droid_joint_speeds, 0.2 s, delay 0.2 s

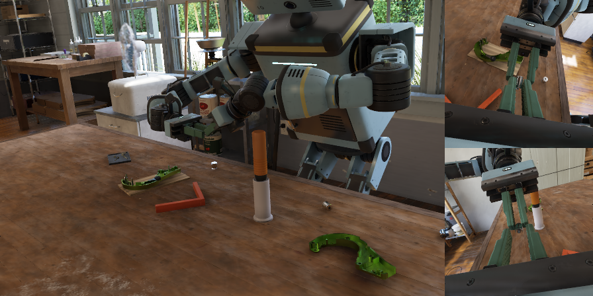R joints 81 49 -63 101 -31 43 -85, 498 -76 926, 0 100 -8, 100 0 -1, 25. L joints 116 32 -90 103 -69 37 -31, 499 -48 936, 1 -82 -57, -100 -1 0, 11. Torso joints 361. Base. Camera 1318 863 1264, -65 -70 -30, -71 70 -7

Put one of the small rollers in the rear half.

[0.00, 0.00, 0.00, 0.00, 0.00, 0.00, 0.01, 1.00, 0.00, 0.00, 0.00, 0.00, 0.00, 0.00, 0.00, 1.00, 0.000, 0.000, 0.000, 0.00]
